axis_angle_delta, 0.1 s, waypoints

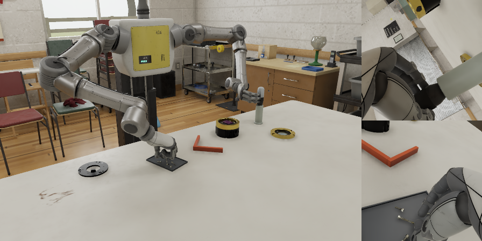R 558 -198 31, -26 16 -95, 52 86 0, 0, tips 18 39 122, 19 61 124, 7 47 81, -11 44 72. L 452 460 138, 92 38 -9, -38 92 0, 32, tips 15 -28 135, 25 -75 136, 7 -76 135, -12 -73 132. Base. Camera 1479 -739 583, -78 52 -35, 56 83 -2

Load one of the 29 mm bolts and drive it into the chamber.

right position: 0.0 0.0 0.0; rotation: 0.58 0.81 -0.02 0.7; thumb: 0.0 0.0 0.0; index: 0.0 0.0 0.0; middle: 0.0 0.0 0.0; ring: 0.0 0.0 0.0
left position: -0.1 0.0 0.0; gripper: 1.3; thumb: 0.3 -3.2 -1.2; index: -0.2 1.9 -0.5; middle: 0.0 0.9 -0.3; ring: 0.0 0.5 -0.1
base: 0.0 0.1 0.0
